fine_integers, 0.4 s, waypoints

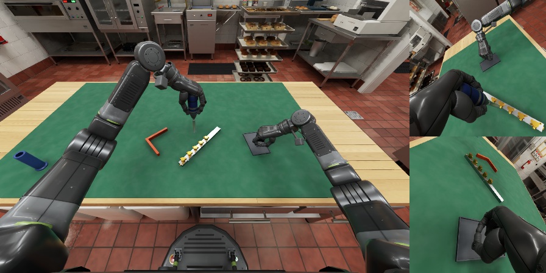R 526 -285 24, 1 4 -100, 24 97 4, 0, tips 18 40 105, 19 54 107, 6 45 65, -10 42 58, -21 41 53. L 524 43 254, 0 0 -100, -26 97 0, 25, tips 16 -25 124, 24 -65 125, 7 -66 126, -10 -43 56, -22 -42 50. Base. Head 0 46. Camera 106 -1 589, 65 0 -76, 0 -100 0
52573,-28489,2381,3797,31156,581,0,1813,4041,10538,1916,5366,10694,632,4459,6501,-1026,4194,5825,-2141,4064,5305,52362,4261,25412,4096,-31128,75,2537,1570,-2515,12435,2361,-6516,12540,684,-6588,12567,-975,-4317,5574,-2231,-4208,5049,0,0,0,0,7968

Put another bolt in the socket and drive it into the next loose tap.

52555,-28495,4014,3855,31173,572,0,1823,4162,10487,1966,5270,10645,632,4470,6473,-1038,4197,5832,-2090,4061,5327,52349,4253,25501,4109,-31174,42,1075,1945,-5918,11133,2103,-4824,11941,588,-4939,11864,-980,-4328,5565,-2118,-4128,5137,-2,52,3,4,7974
